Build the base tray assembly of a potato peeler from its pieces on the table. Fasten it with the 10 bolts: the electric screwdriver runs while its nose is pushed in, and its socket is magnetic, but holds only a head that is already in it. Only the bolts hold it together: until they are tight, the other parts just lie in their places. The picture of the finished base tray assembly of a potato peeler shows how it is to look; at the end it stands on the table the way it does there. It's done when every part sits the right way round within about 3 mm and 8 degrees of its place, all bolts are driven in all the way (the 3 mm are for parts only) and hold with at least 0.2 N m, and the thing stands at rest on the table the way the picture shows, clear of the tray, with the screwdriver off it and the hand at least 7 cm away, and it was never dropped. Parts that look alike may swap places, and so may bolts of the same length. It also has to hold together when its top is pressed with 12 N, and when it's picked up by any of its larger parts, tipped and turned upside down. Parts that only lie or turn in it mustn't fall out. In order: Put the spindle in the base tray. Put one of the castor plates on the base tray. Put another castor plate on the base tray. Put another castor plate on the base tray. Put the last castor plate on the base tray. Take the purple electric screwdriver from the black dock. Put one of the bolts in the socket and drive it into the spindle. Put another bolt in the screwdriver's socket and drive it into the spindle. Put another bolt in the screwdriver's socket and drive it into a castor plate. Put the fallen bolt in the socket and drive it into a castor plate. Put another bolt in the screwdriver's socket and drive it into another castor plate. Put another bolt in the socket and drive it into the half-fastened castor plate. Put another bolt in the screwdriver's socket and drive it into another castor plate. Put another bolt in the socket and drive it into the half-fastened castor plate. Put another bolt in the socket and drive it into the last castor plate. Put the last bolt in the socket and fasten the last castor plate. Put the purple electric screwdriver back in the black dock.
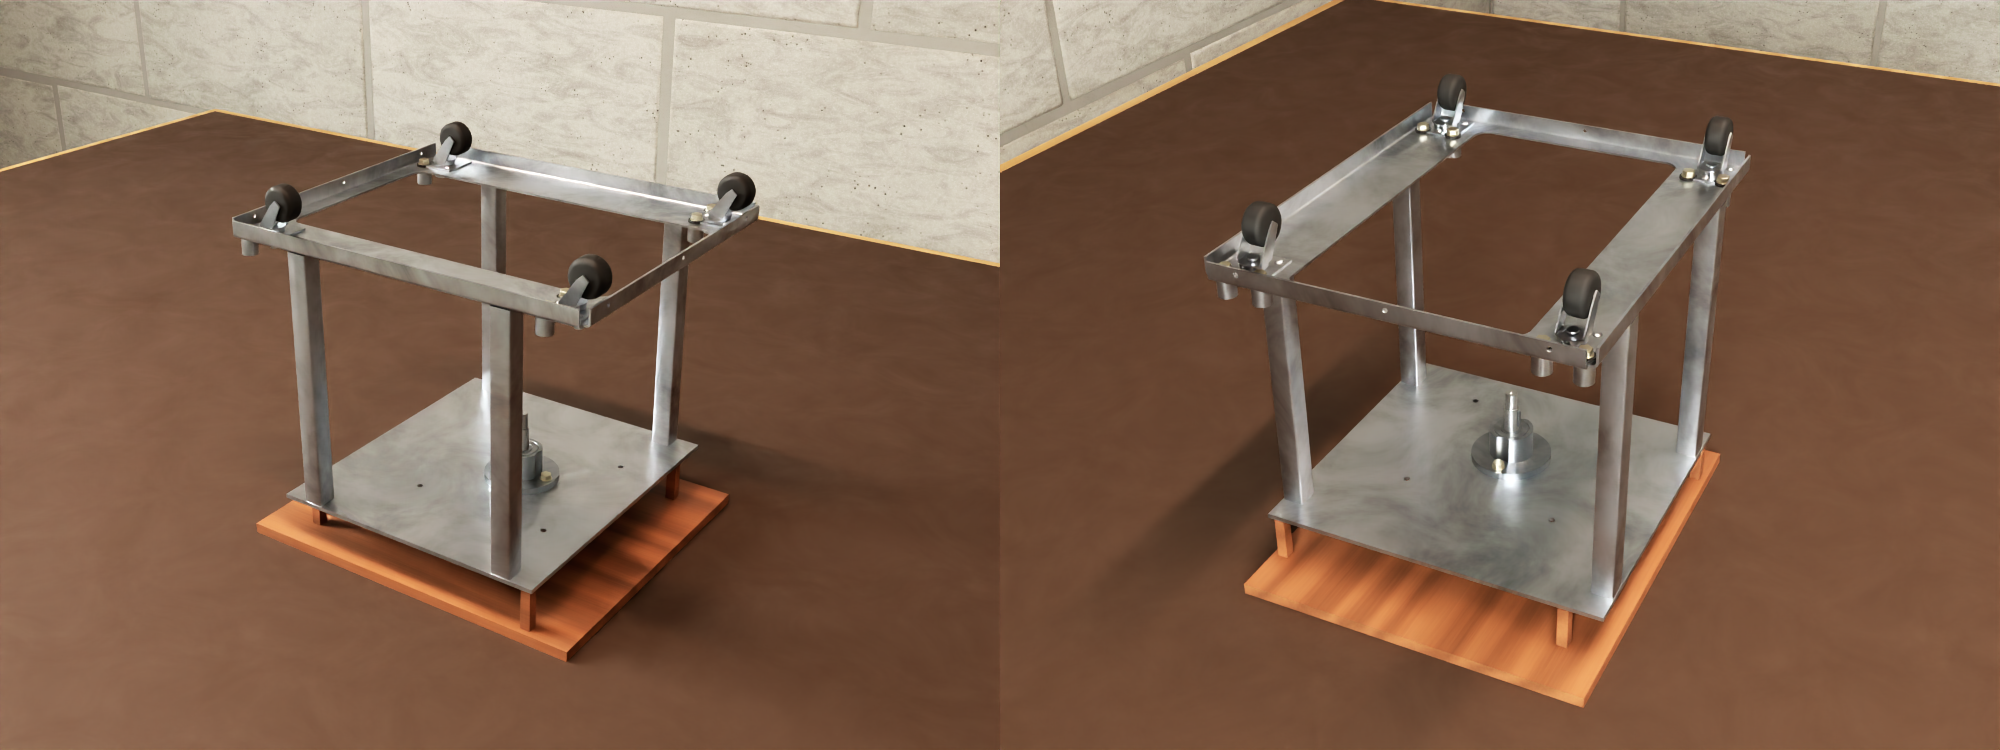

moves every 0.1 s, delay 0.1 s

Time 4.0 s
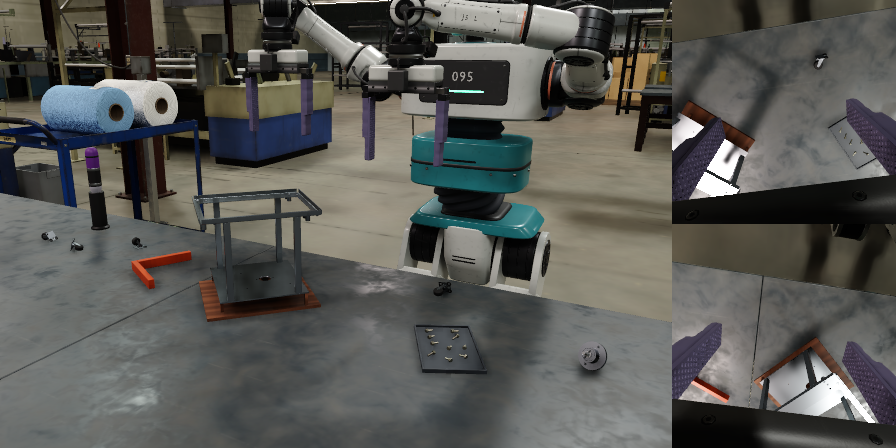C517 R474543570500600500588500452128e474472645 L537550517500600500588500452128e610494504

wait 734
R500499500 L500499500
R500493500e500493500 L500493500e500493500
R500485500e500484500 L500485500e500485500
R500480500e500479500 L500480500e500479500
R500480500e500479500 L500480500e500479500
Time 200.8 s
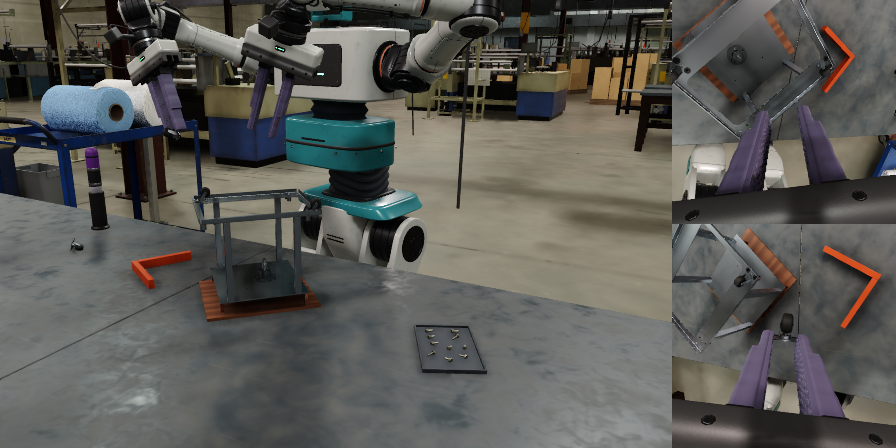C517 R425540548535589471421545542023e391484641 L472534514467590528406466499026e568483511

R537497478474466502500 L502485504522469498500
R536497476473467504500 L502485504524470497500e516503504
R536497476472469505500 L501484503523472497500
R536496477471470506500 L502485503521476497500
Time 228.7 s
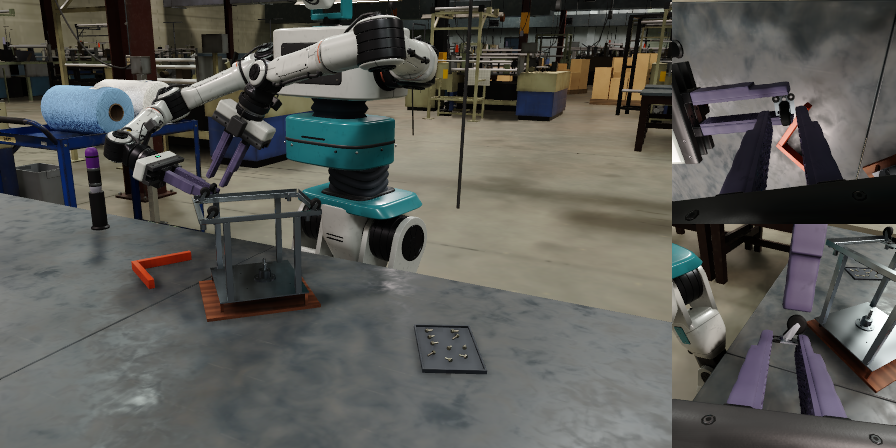C517 R434579571588538473470501405024e389536661 L436571569452586515582550474026e524497510

L496508502
L498505501
hold
hold
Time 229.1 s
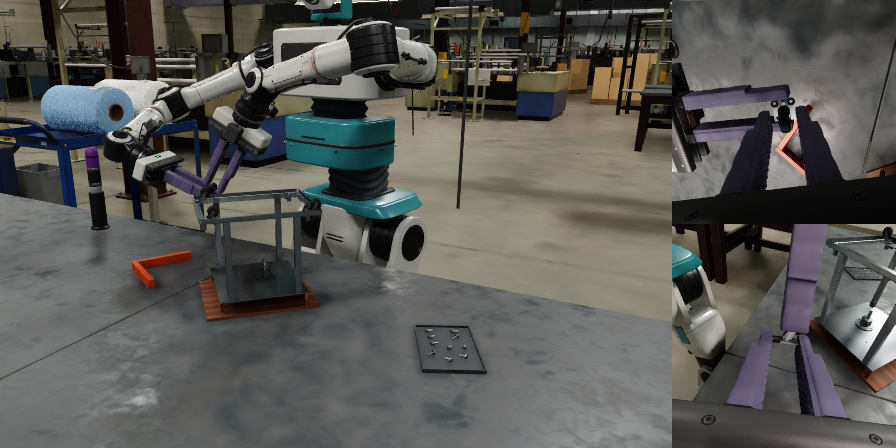C517 R434579571588538473470501405024e389536661 L434574569452586515582550474026e521499511

L500500500500500500474
hold
hold
hold
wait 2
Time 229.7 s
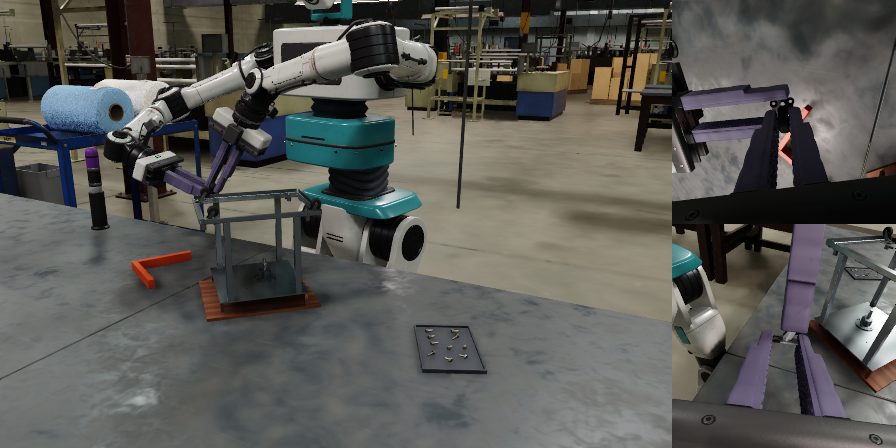C517 R434579571588538473470501405024e389536661 L434575569452586515582550474012e521499511

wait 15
R500500500500500500517
hold
hold
hold
hold
hold
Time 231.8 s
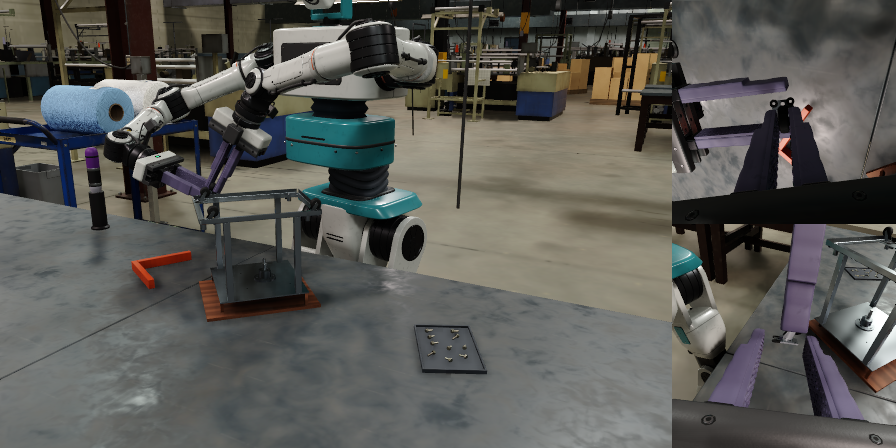C517 R434579571588538473470501405041e389536661 L434575569452586515582550474012e521499511

R499500501 L500499500
R494498502 L503495499
R487495504 L506490498
R478491509501501502500 L509487496502497499500
R469488514504502505503 L512486494503492497500
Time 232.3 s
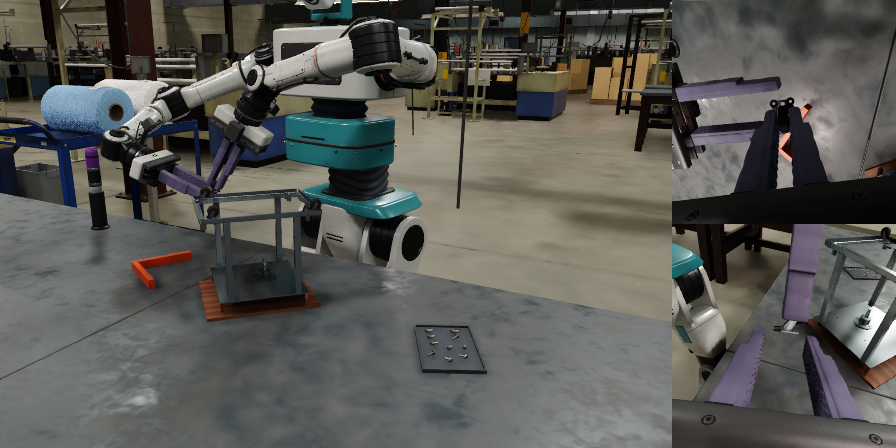C517 R432578572588538472470501405041e388535662 L436572569452586515582551474012e523498510

R463485519509504509500 L516488491506485493500
R461484522512505512505 L520491488509478490500
R460484525514506514500e494469517 L523490484511471489500
R459484526514507514500 L527488481512467487500
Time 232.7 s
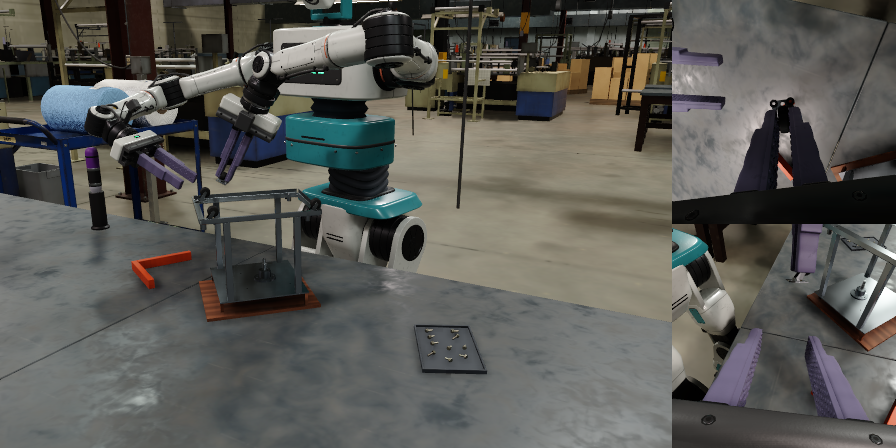C517 R416572580581552473464507407046e386526668 L443567565457589513590544498012e528495509

R458484526514507514500 L529488480511464487500
R458485526513507514505 L530489479510463487500e519487499
R458484527513507515500 L530489479509462487500
R459483528512508515500 L529489479508461487500
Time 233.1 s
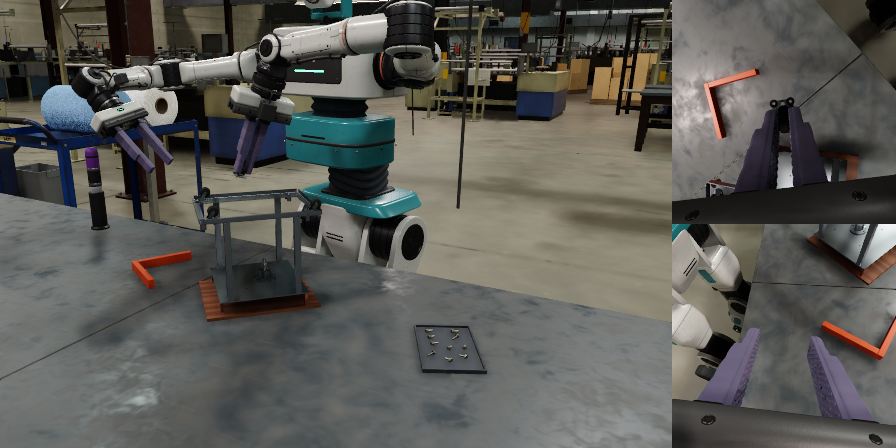C517 R397565591564573478451517415051e384514675 L455562556469595508582523553012e537490508

R458483527511509515500 L529489478506461488500
R457483526511509515504 L530488478505461488500e518488502
R456483526511509516500 L531491479504460489500
R455485527511509516500e501484504 L531494480502461489500
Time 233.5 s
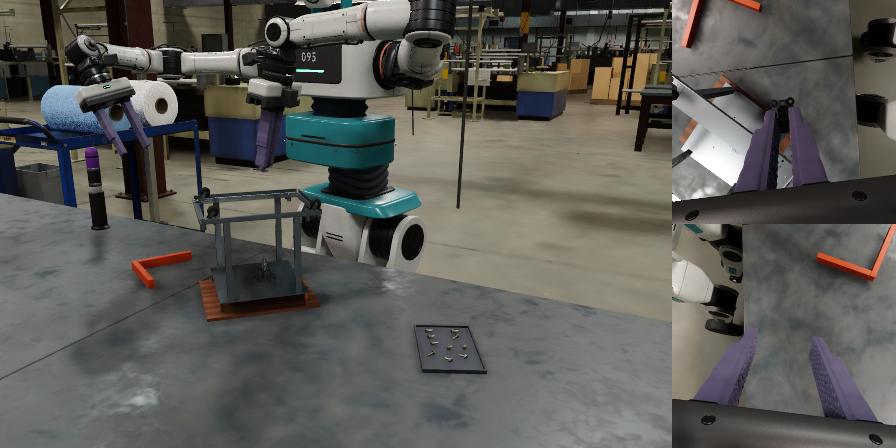C517 R378557603543589484436518426055e385507679 L469557546483598504539503592012e546485508

R454490528510510516500 L528497482501465490500
R454495528509510516500 L523500484500470492500
R457499527508510516500 L517506488499477494500
R461500523506509515500 L511510492499484496500
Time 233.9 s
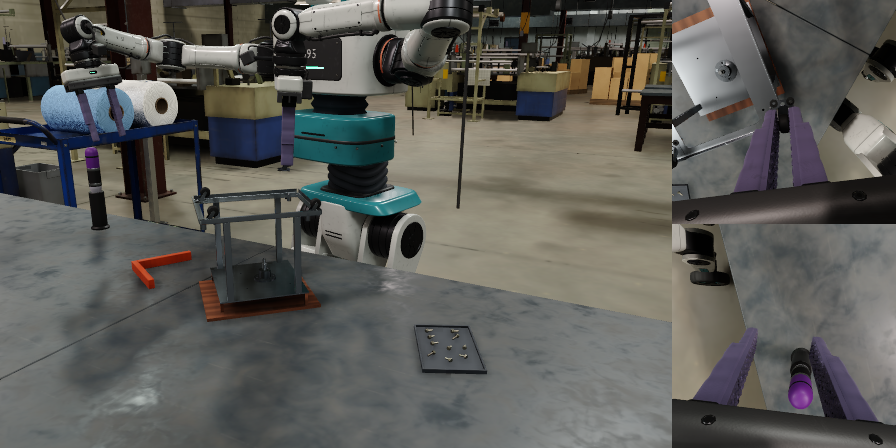C517 R355552617515599495420509441055e386502683 L482555538497600500481499598012e553482508

R471503517504506511500 L506515495500491497500
R481506511503504507500 L502518498500496499500
R490508505 L500515499
R496508501 L500509500
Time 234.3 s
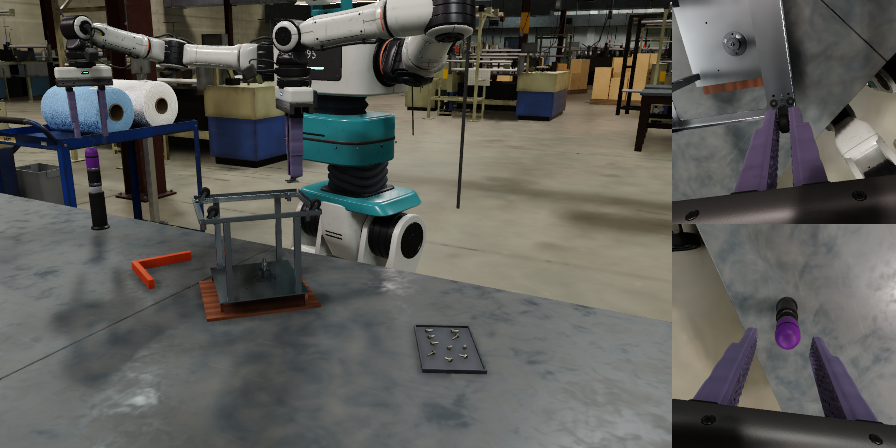C517 R344554624500600500414500448055e386502684 L485562536500600500469500595012e553485507

R499506500 L500505500
R500504499 L500503500
hold
hold
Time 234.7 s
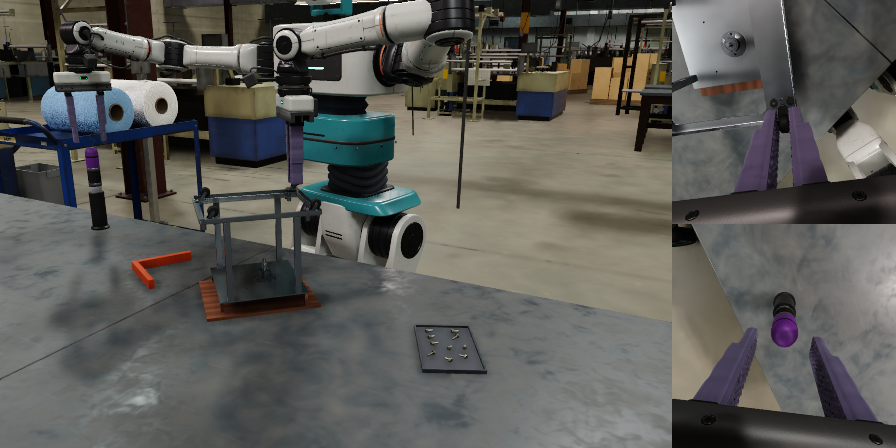C517 R343556624500600500414500448055e386502684 L485564536500600500469500595012e553486507

hold
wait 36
R500502500 L500501500
R500507500 L499503500500500499500
R500515501 L499504499
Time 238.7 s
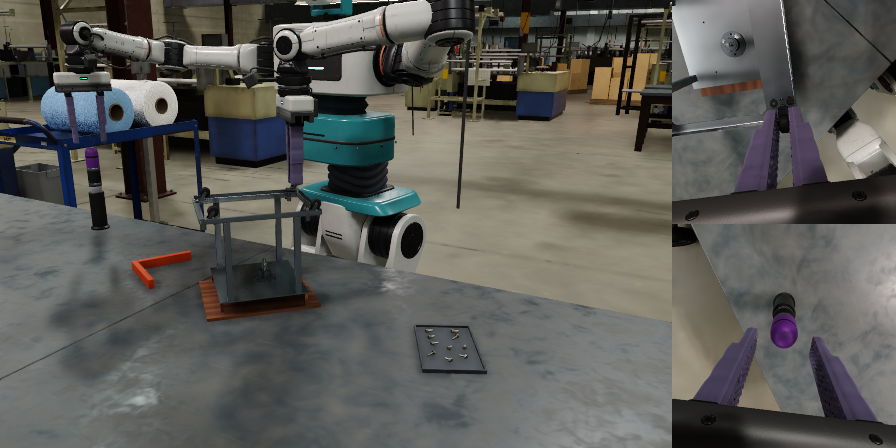C517 R344557624500600500414500448055e386502684 L485564536500600500469500595012e553486507

R500523501 L500503499
R500528500 L501503500
R500530500 L501503500
R500531500 L500503500
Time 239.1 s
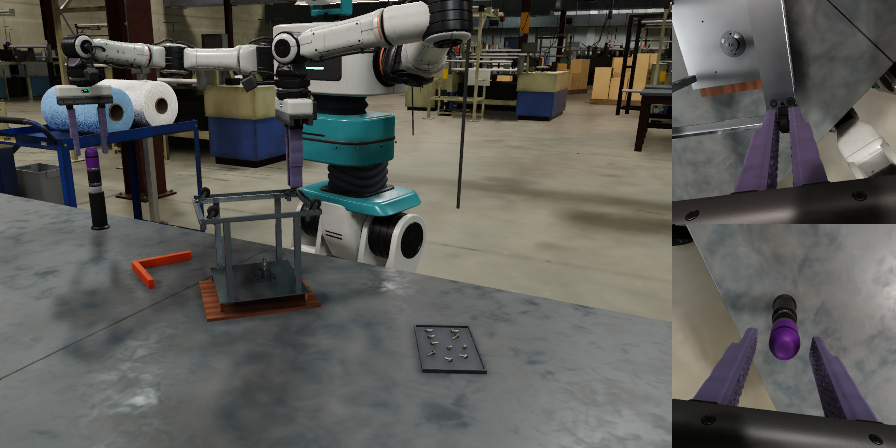C517 R344566624500600500415500448055e386505685 L485566536501600500469501595012e552486507

R500531500 L500503500
R500528500
R500522500 L500502500
R500516500
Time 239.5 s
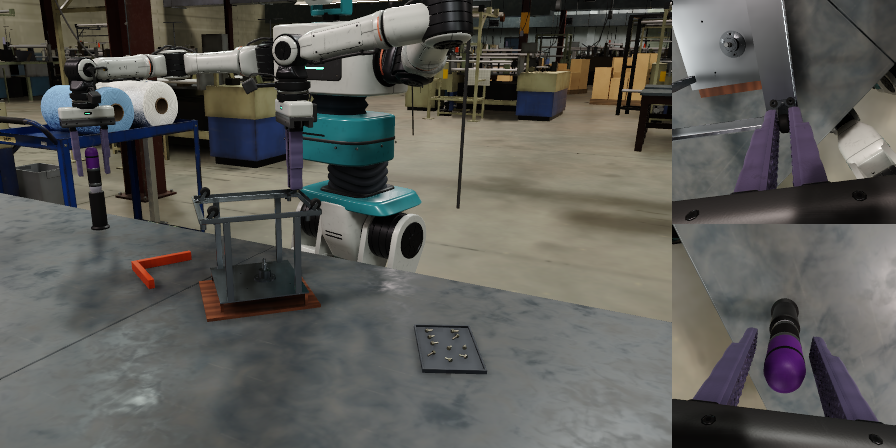C517 R344579624500600500414500448055e386509685 L484567536500600499469501595012e552487507

R500512500500500501500
R500508500
hold
hold
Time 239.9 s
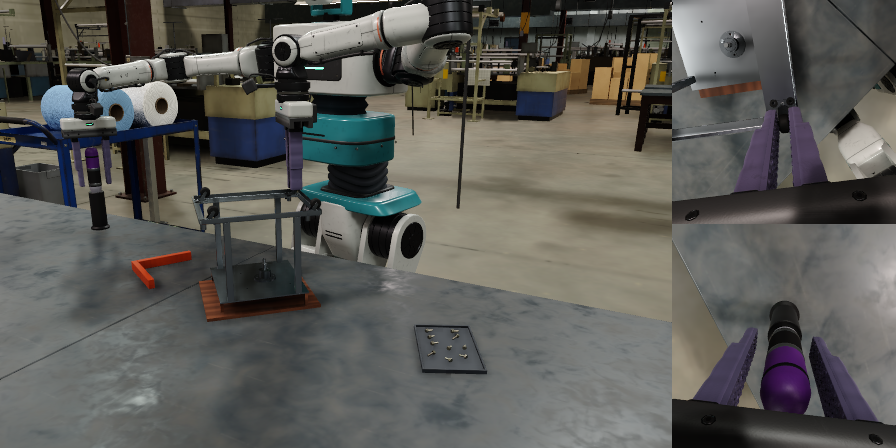C517 R344585624500600500414500448055e386511685 L484567536501600500469501595012e552487507

R500500500500500500460
R500500500500500500460
R500500500500500500460
hold
R500500500500500500460
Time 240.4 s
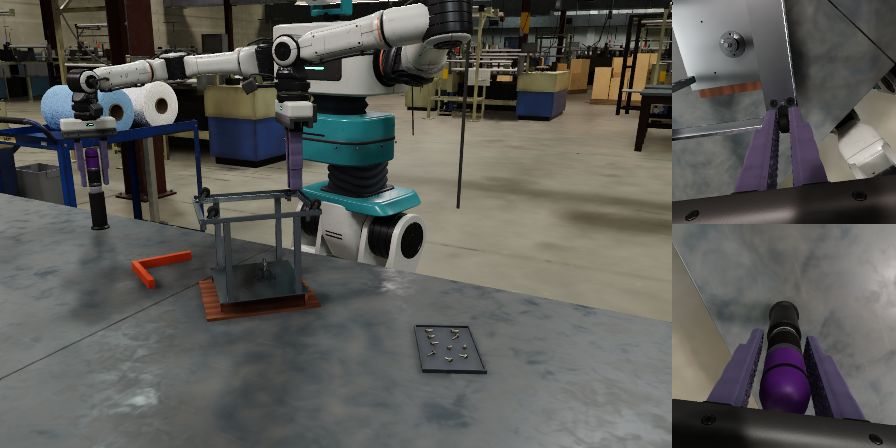C517 R343585624499600500414500448033e386511685 L484567536500600500469501595012e552487507

R500500500500500500490
R500500500500500500490
R500500500500500500490
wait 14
L501501500500501499515
L501501500500501499514
L500501500500500500500
hold
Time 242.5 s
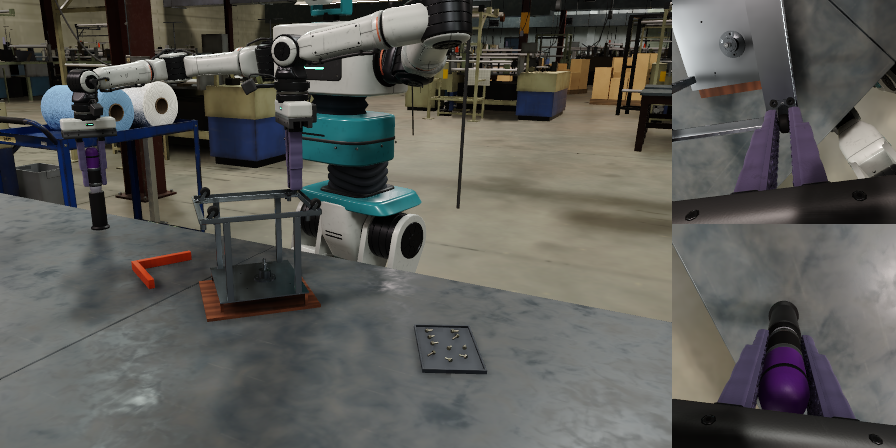C517 R343585624499600500414500448033e386511685 L484567536501600499470501595012e552487507

hold
hold
hold
hold
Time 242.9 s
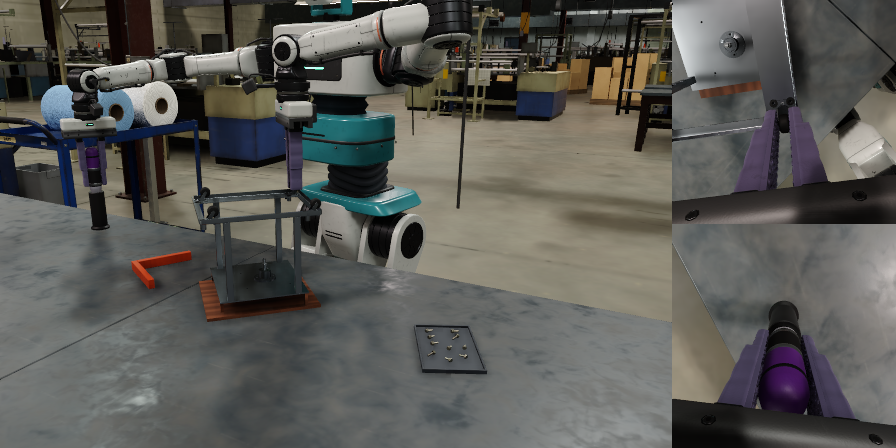C517 R343585624499600500414499448033e386511685 L484567536501600499470501595012e552487507

L500500500
hold
L500498500
L500493500
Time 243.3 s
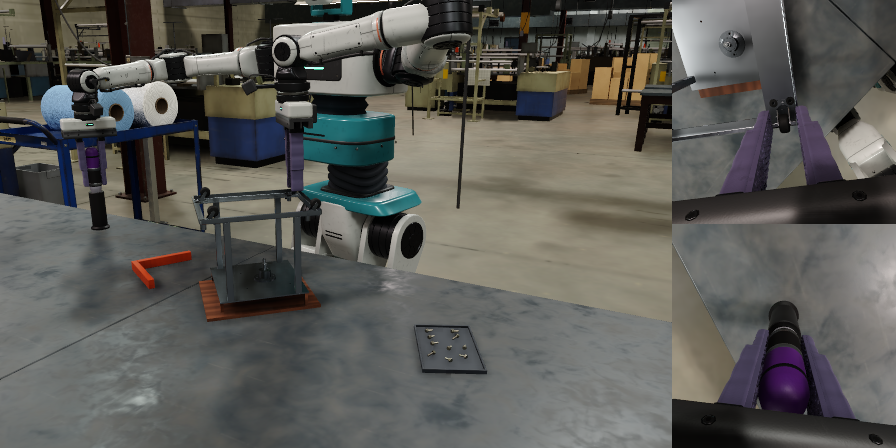C517 R343585624499600500414500448033e386511685 L485567536501600500470501595026e552487507

L500485500
L502476499
L507471497500500500510
L516474492
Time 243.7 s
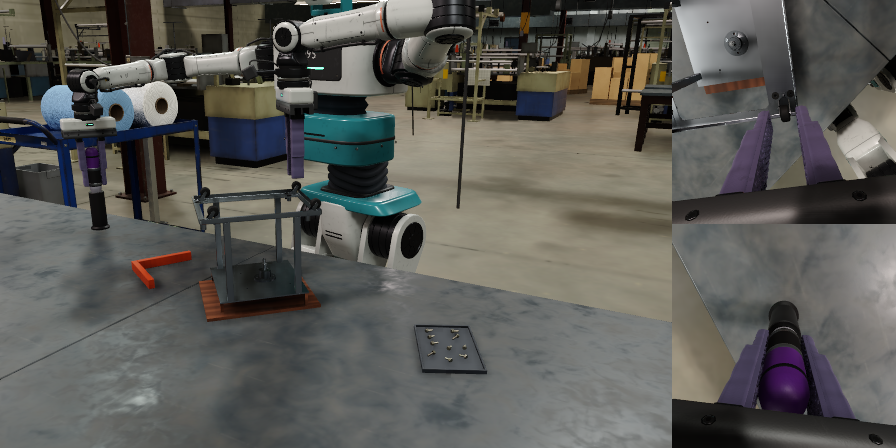C517 R343585624499600500414500448033e386511685 L485559535501600499470501595026e553485508

L523479488500500500516
L523485487
L519489489500500500505
L512493493
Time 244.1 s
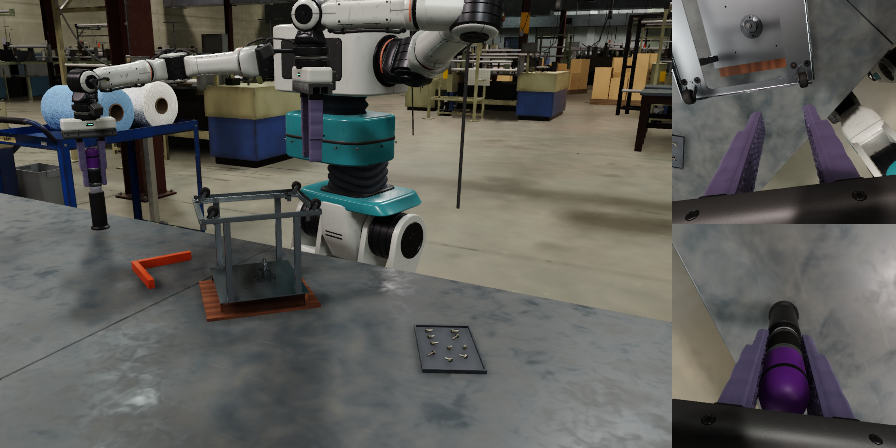C517 R343585624499600500414499448033e386511685 L495550531500600499470500595043e565484509

L507496496
L504498498
L502498499
hold
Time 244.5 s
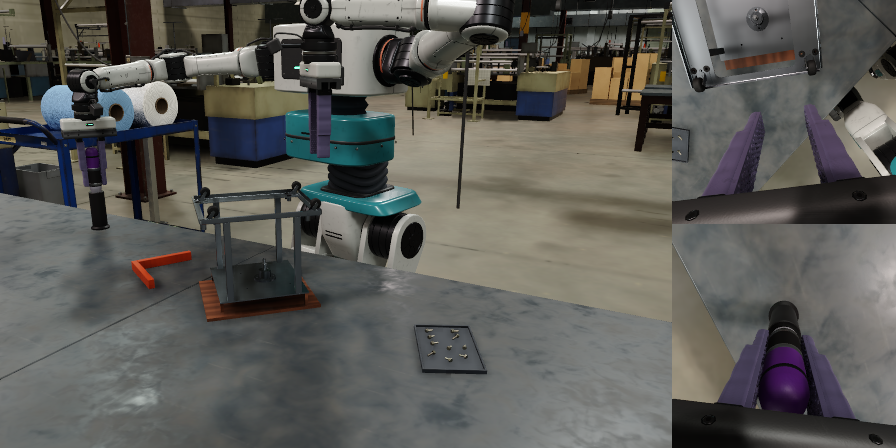C517 R343585624499600500414500448033e386511685 L498548529500600499470500595043e570485510

L500500500
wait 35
R500495500
R500489500
R500478499
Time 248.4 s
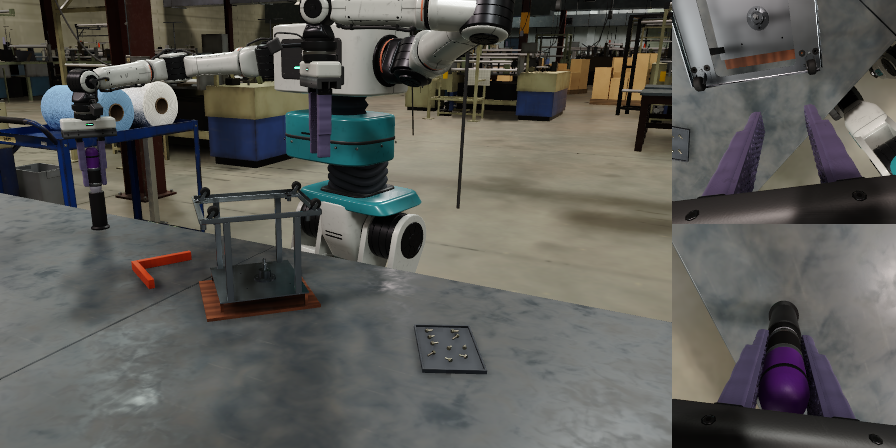C517 R344585624500600500415500448033e386510685 L498548529500600499470501595043e570485510

R500469499
R501466499
R501466499
R500467499
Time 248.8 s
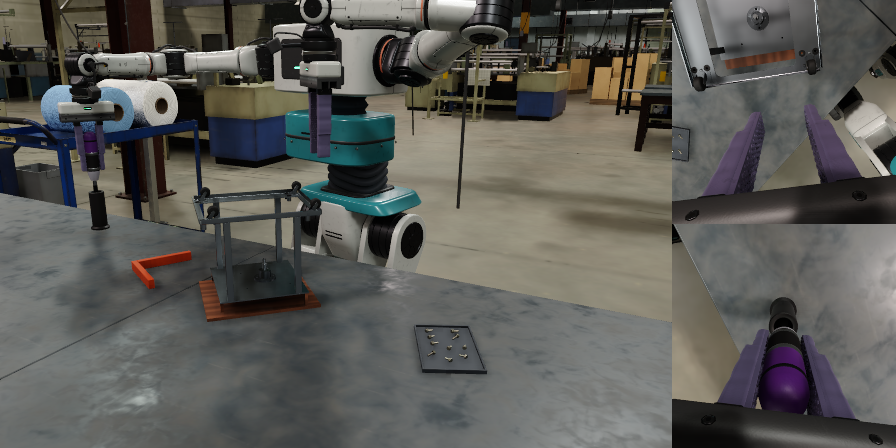C517 R344573623499600500414499448033e386508686 L498548529500600499470501595043e570485510

R500467500
R501468500
R501468499e499488495
R501465498
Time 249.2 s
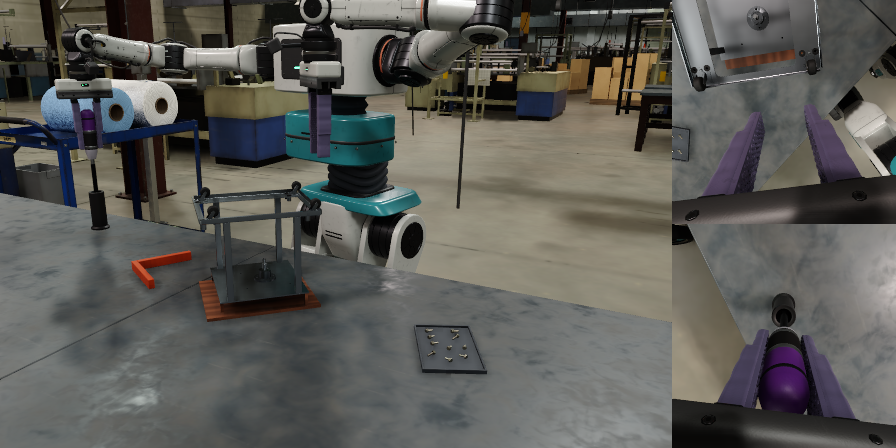C517 R344559623499600500414499448033e386504685 L498548529500600499470501595043e570485510

R502461498
R504455497
R505450497e499480487
R505450496e501472487 Le500497501
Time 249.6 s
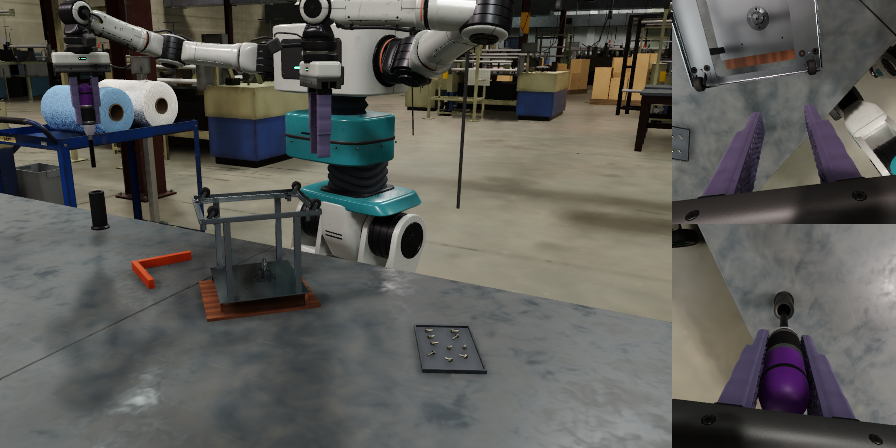C517 R345542622500600500414499448033e386498681 L498548529500600499470501595043e570485510

R504451496e503468487
R506459495e504471489
R509469494e505476492
R516483488e505481496
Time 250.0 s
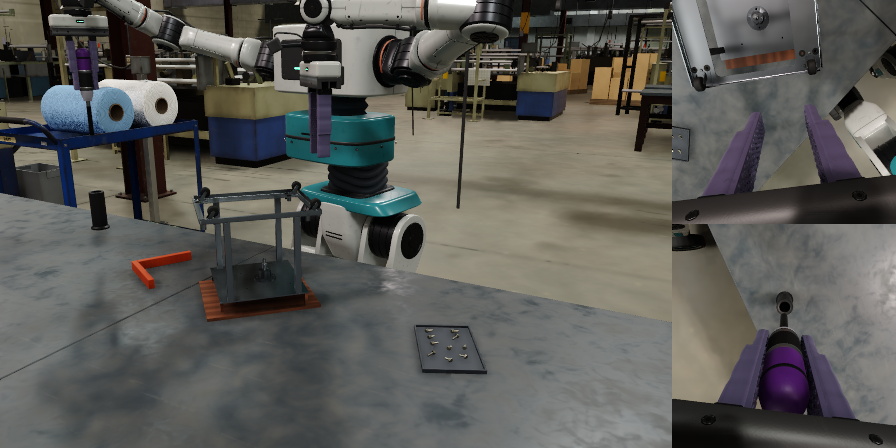C517 R348519620500600500415500448033e387483675 L498548529500600499470501595043e570484510

R523496482e504486500
R523507483e502491502
R518514487500500499500e502496503
R511514491
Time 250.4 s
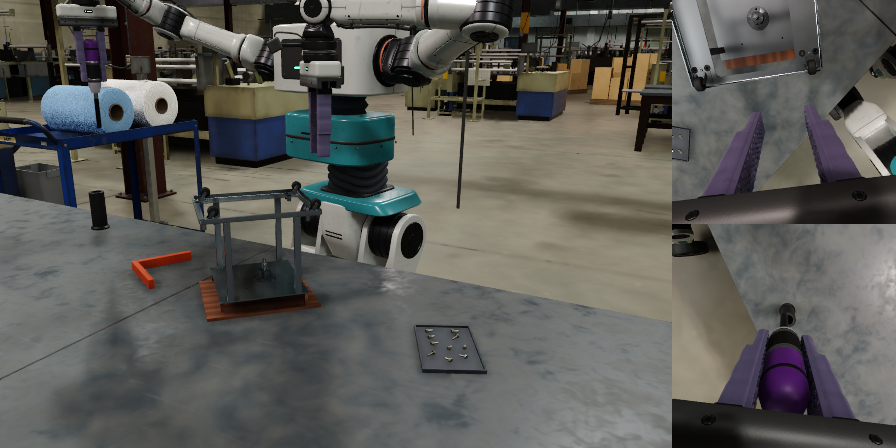C517 R356518614499600501415499448033e389479676 L498548529500600499470501595043e570484510

R506510495
R503505497
R502502499
R502500500
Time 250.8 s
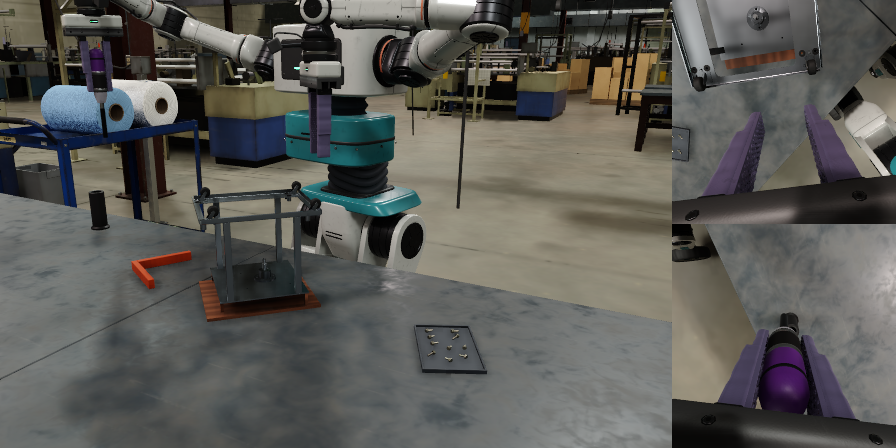C517 R359523611500600500414500448033e388480676 L498548529500600499470501595043e570484510

R501500500
hold
hold
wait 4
R500499503500501500500 L498500500 B494500492
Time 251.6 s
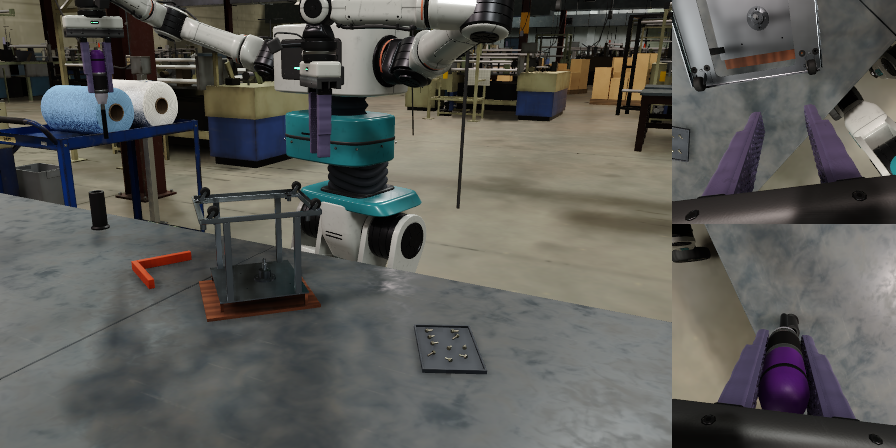C517 R359524611500600500414500448033e388480677 L498548529500600499470501595043e570484510

R499499512500502500500 L493500501500502500500 B481500477
R498498527499505500500 L485499506500505500500 B467501459
R499497538499506501500 L479498510500506500500 B456502446
R501498535499506500500 L480498510499506500500 B451503440
